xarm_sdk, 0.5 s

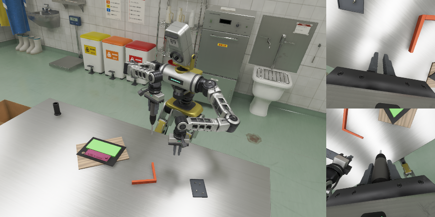R 433 65 296, 0 0 -100, -14 -99 0, 38. L 448 262 104, 0 1 -100, 57 -82 0, 15. Base. Camera 1295 685 986, -71 -46 -53, -58 81 9
right.set_servo_cartesian([433.4, 65.2, 296.0, -179.9, 0.0, -8.1])
right.set_gripper_position(291)
left.set_servo_cartesian([447.7, 262.3, 104.1, -179.8, -0.2, 35.0])
left.set_gripper_position(115)
base.move(0.0, 0.0, 0.0)

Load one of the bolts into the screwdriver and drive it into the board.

right.set_servo_cartesian([435.4, 48.6, 297.4, -180.0, 0.0, -10.2])
right.set_gripper_position(214)
left.set_servo_cartesian([456.2, 246.0, 104.7, -179.9, -0.1, 32.9])
base.move(0.0, 0.0, 13.0)
